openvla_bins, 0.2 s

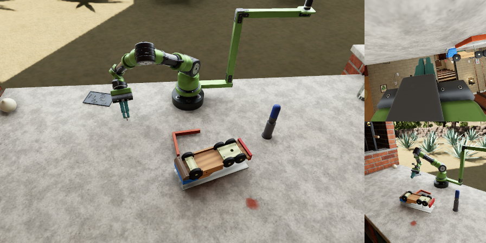R -259 -30 1211, 24 95 -18, 96 -20 20, 6. Camera 1685, 1 -70 -71

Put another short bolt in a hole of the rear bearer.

154 139 105 108 89 102 1
